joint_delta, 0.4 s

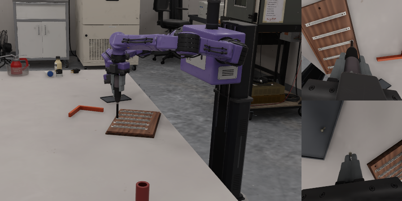R joints 53 58 118 104 -61 -95 26, 471 -202 49, -7 37 -92, -65 68 33, 3. L joints 104 19 76 79 74 100 -118, 548 45 165, 1 0 -100, 57 -82 0, 31. Torso joints 688. Base. Camera 1130 1771 667, -38 -88 -29, -92 39 4

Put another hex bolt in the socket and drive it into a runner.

R497474478481565613902503 L493501506497495503495490 T494 B500500500
